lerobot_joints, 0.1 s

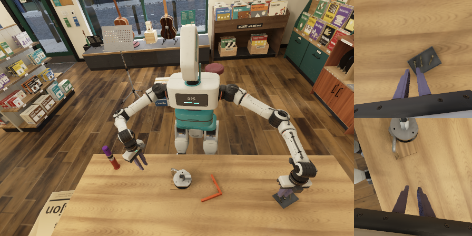R joints 66 49 -53 95 -100 101 -30, 500 -258 161, 5 16 -99, 94 -33 0, 26. L joints 74 58 -73 55 83 -89 7, 518 526 80, -1 -4 -100, -20 98 -4, 19. Torso joints 335. Base. Camera 983 137 1038, -71 -21 -67, -19 98 -10
{"right_j1.pos": 66.1, "right_j2.pos": 48.6, "right_j3.pos": -53.2, "right_j4.pos": 95.1, "right_j5.pos": -99.6, "right_j6.pos": 100.9, "right_j7.pos": -30.3, "right_grip.pos": 20, "left_j1.pos": 73.6, "left_j2.pos": 58.0, "left_j3.pos": -72.8, "left_j4.pos": 54.9, "left_j5.pos": 83.4, "left_j6.pos": -88.7, "left_j7.pos": 7.2, "left_grip.pos": 15, "t1.pos": 335.2, "forward.pos": 0.0, "left.pos": 0.0, "turn_left.pos": 0.0}

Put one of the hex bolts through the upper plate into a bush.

{"right_j1.pos": 66.1, "right_j2.pos": 48.6, "right_j3.pos": -53.2, "right_j4.pos": 95.1, "right_j5.pos": -99.6, "right_j6.pos": 100.9, "right_j7.pos": -30.3, "right_grip.pos": 20, "left_j1.pos": 70.8, "left_j2.pos": 56.9, "left_j3.pos": -72.9, "left_j4.pos": 49.7, "left_j5.pos": 81.8, "left_j6.pos": -84.1, "left_j7.pos": 1.7, "left_grip.pos": 15, "t1.pos": 335.2, "forward.pos": 0.1, "left.pos": 0.1, "turn_left.pos": 0.0}
